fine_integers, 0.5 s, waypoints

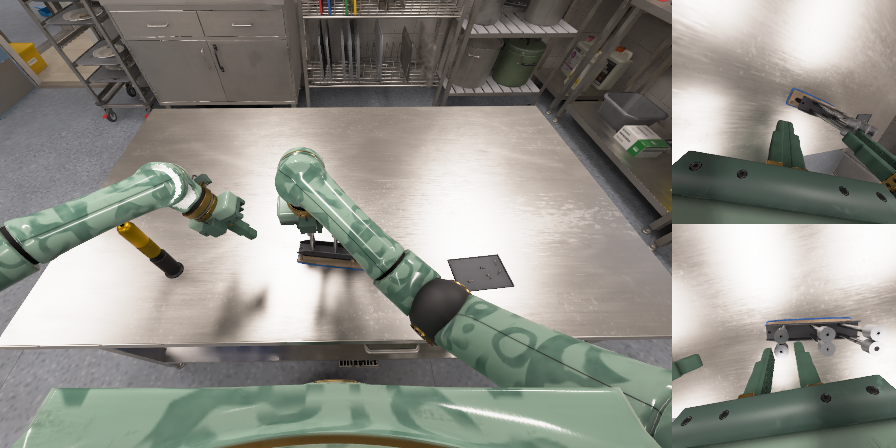R 459 57 927, 19 1 -98, 6 -100 0, 28. L 460 203 902, 5 -50 -86, 9 -86 50, 0. Base. Head 0 55. Camera 117 0 1431, 57 0 -82, 0 -100 0
45910,5742,92708,-31183,-948,-3067,2775,45991,20276,90227,26090,1402,379,0,0,0,0,-3,9584

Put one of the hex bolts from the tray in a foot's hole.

49907,-1259,97708,-31022,-2116,-3079,3075,45950,20354,90270,26023,1367,368,33,0,-4,-5,4,9588
